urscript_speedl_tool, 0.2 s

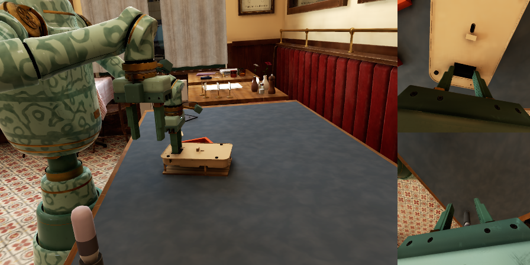R -122 205 632, 0 100 -1, 95 0 -30, 49. L -101 388 1029, 0 100 1, -20 1 -98, 44. Base. Camera 465, -2 31 95, 100 6 0

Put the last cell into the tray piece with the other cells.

speedl(in_tool([0.000, 0.000, 0.000, 0.00, 0.00, 0.00]), a=5) # right
rq_move(143) # right
speedl(in_tool([0.001, 0.005, 0.017, 0.00, 0.00, 0.00]), a=5) # left
rq_move(176) # left
set_base([0.000, 0.000, 0.00])
